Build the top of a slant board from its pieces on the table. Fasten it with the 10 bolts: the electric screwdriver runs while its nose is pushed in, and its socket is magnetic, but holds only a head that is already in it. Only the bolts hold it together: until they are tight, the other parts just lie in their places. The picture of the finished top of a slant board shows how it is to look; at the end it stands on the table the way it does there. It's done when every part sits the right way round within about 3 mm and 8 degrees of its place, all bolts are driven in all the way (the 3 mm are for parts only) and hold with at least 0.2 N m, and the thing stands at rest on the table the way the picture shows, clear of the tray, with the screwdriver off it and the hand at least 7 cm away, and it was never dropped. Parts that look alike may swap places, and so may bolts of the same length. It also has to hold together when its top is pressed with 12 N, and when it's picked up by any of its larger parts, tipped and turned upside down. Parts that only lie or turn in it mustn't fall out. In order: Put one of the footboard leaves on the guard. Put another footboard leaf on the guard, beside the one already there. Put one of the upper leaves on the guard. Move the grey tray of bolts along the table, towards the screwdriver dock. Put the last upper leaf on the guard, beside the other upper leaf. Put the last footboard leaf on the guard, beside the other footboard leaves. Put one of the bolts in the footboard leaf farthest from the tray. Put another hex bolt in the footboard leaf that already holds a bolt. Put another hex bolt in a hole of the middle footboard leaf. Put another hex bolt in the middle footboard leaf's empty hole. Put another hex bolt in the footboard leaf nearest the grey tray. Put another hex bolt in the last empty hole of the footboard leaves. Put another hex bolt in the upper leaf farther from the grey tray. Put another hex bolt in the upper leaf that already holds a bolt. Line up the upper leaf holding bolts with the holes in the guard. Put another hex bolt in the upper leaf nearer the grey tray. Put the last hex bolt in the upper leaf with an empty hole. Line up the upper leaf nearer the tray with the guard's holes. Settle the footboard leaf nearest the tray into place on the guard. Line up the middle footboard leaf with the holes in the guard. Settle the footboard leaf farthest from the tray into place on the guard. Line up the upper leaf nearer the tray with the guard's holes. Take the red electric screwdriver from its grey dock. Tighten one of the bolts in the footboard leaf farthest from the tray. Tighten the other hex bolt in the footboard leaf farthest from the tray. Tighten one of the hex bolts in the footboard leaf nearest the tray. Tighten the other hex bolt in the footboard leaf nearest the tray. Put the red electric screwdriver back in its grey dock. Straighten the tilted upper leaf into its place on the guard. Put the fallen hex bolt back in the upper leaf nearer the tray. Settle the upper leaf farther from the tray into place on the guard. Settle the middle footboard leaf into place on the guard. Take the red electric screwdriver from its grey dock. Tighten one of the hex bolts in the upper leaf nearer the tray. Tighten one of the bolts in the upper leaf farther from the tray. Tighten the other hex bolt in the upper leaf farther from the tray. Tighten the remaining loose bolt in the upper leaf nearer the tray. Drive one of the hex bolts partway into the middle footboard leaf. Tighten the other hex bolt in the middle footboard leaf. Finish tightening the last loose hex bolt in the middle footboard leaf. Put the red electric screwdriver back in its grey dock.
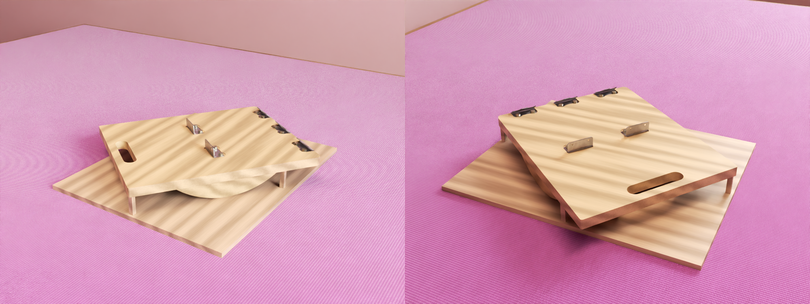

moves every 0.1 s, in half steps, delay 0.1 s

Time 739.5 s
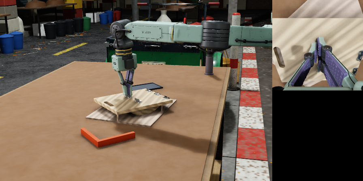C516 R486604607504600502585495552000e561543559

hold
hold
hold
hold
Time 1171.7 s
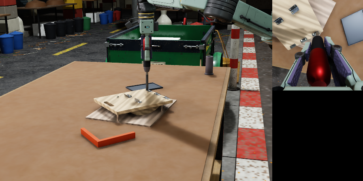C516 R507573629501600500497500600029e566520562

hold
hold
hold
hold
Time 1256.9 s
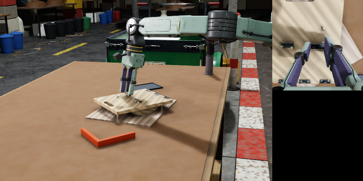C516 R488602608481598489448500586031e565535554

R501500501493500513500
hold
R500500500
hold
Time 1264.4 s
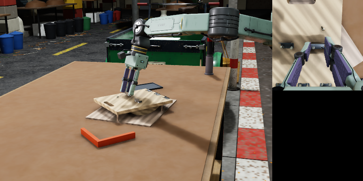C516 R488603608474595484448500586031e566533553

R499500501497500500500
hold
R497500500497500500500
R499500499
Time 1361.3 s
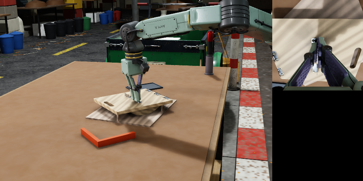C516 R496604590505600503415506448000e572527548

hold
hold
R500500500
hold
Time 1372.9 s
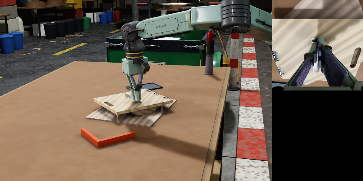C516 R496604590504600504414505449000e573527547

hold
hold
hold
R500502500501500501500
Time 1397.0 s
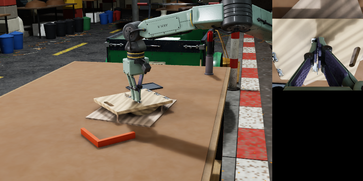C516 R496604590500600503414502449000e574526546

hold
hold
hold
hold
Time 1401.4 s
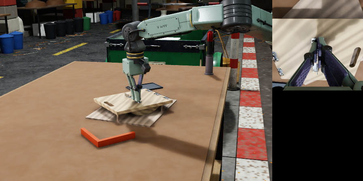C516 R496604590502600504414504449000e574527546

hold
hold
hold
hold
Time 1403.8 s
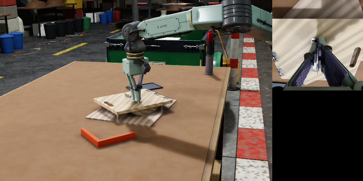C516 R496604590502600504414504449000e574527546

hold
R500498500
R500496500
R500494500
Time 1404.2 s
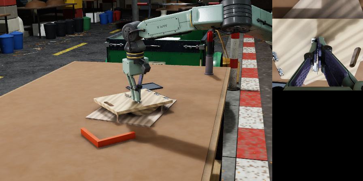C516 R496604590502600504414504449000e574526546

R500494500
hold
hold
hold
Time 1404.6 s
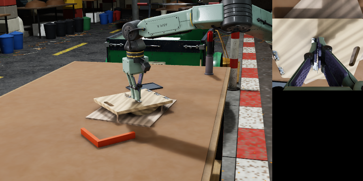C516 R496603590502600504414504449000e574526546

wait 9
R499498499
hold
hold
hold
hold
hold
hold
hold
hold
R500500500500500497500
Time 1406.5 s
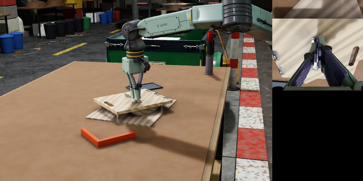C516 R496603590502600504414504449000e574526546

R500500500501500496500
R500500500504500496500
hold
R500498500500500500500
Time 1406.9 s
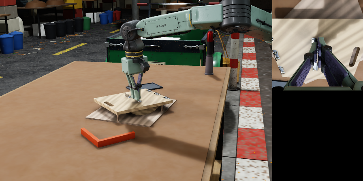C516 R496603590504600506414506449000e573527547

hold
hold
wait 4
R500504500
R499510501
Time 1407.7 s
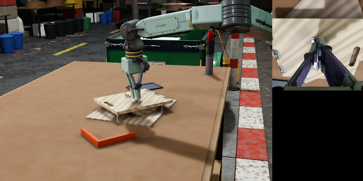C516 R496603590504600506414506449000e573527547

R499510501
hold
hold
hold
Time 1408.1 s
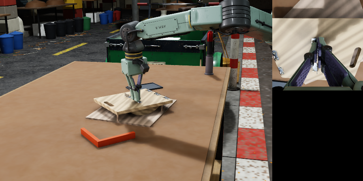C516 R496604590504600506414506449000e573527547

hold
hold
hold
hold
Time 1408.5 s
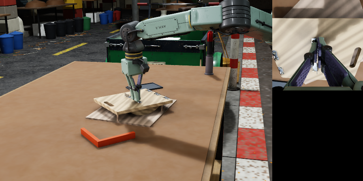C516 R496604590504600506414506449000e573527547

hold
hold
hold
hold
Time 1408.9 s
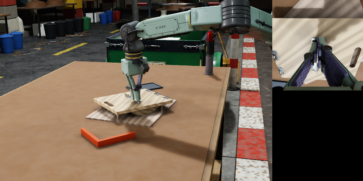C516 R496604590504600506414506449000e573527547

hold
hold
hold
hold
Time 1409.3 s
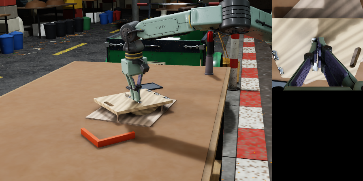C516 R496604590504600506414506449000e573527547

hold
hold
hold
hold
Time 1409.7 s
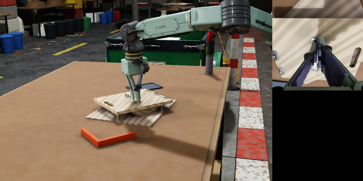C516 R496604590504600506414506449000e573527547

hold
hold
hold
hold
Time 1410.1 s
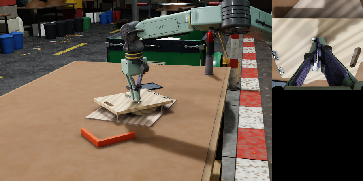C516 R496604590504600506414506449000e573527547

hold
hold
hold
hold
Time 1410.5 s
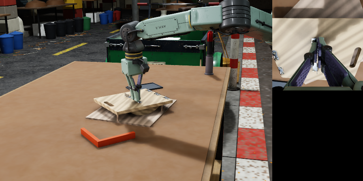C516 R496604590504600506414506449000e573527547

hold
hold
hold
hold
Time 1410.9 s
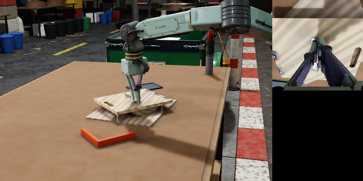C516 R496604590504600506414506449000e573527547

hold
hold
hold
hold
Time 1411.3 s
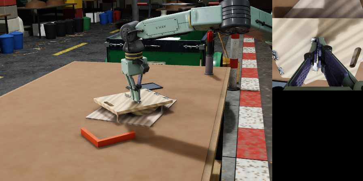C516 R496604590504600506414506449000e573527547

hold
hold
hold
hold
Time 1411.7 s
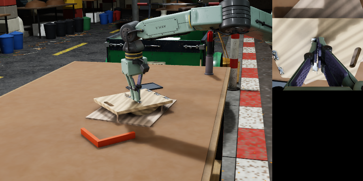C516 R496604590504600506414506449000e573527547

hold
hold
hold
hold
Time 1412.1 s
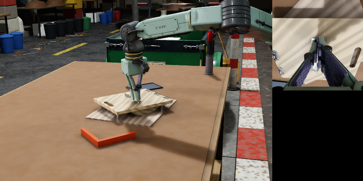C516 R496604590504600506414506449000e573527547

hold
hold
hold
hold
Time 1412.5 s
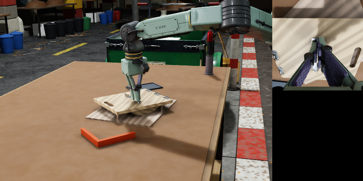C516 R496604590504600506414506449000e573527547

hold
hold
hold
hold
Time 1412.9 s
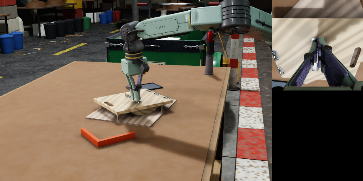C516 R496604590504600506414506449000e573527547

hold
hold
hold
hold
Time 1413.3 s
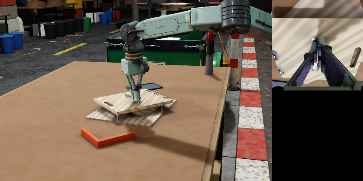C516 R496604590504600506414506449000e573527547

hold
hold
hold
R500498500
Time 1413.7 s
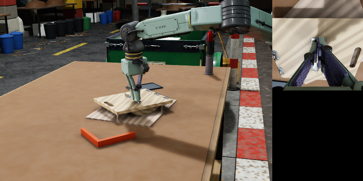C516 R496604590504600506414506449000e573527547

R501496499
R500494500
R499494499
hold
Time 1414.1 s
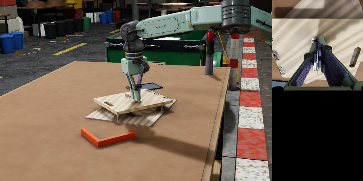C516 R496603590504600506414506449000e573527547

R500498500
hold
hold
hold
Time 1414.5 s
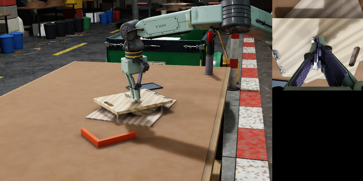C516 R496603590504600506414506449000e573527547

hold
hold
hold
hold
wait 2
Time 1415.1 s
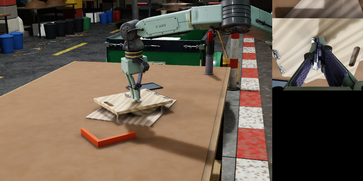C516 R496603590504600506414506449000e573527547

R500500500496500501500
R500500500494500503500
hold
hold
hold
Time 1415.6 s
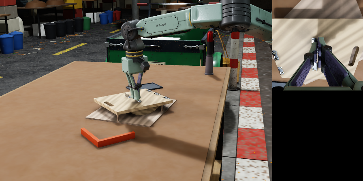C516 R496603590503600503414504449000e573526547

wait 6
R501500501
hold
hold
R500500500503500500500
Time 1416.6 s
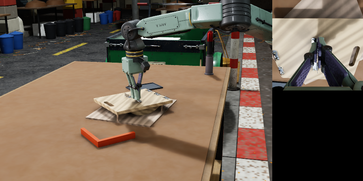C516 R496603590503600503414504448000e573526547

hold
R500500500500500500500
hold
hold
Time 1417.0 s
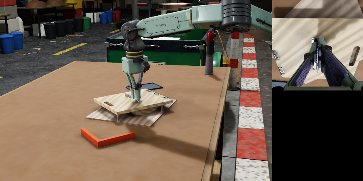C516 R496603590503600504414504449000e573526547

hold
hold
R500500500500500503500
R501500499499500504500
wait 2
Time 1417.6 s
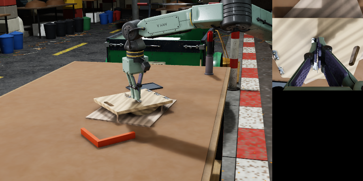C516 R496603590501600503414503449000e574525547

hold
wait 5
R500502500
R499506501
R499508501
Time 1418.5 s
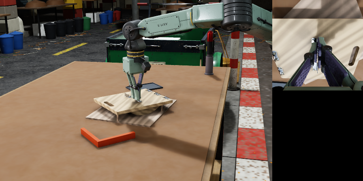C516 R496603590501600503414502449000e574525546

hold
hold
hold
hold
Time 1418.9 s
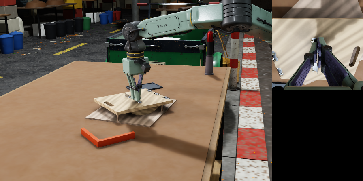C516 R496604590501600503414502449000e574526547

hold
hold
hold
hold
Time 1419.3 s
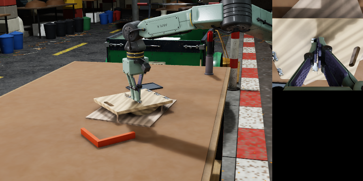C516 R496604590501600503414502449000e574526547

R500498500
R500496500
R501494499
R501494499
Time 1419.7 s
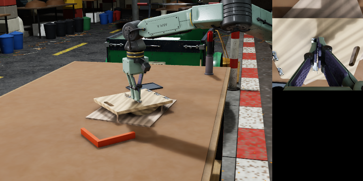C516 R496603590501600503414502449000e574526547

hold
hold
hold
hold
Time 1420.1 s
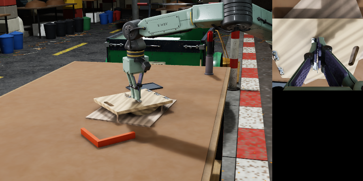C516 R496603590501600503414502449000e574525546

hold
hold
hold
hold
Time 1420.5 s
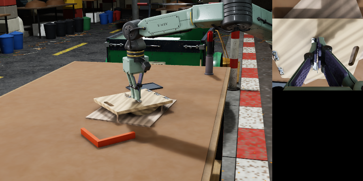C516 R496603590501600503414502449000e574525546

hold
R501500499501500499500
hold
R500500500
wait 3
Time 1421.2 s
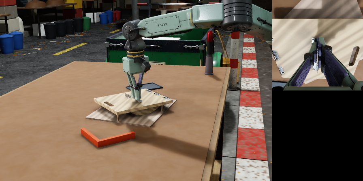C516 R496603590501600504414503449000e574526546

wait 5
R501500499500500503500
hold
hold
hold
hold
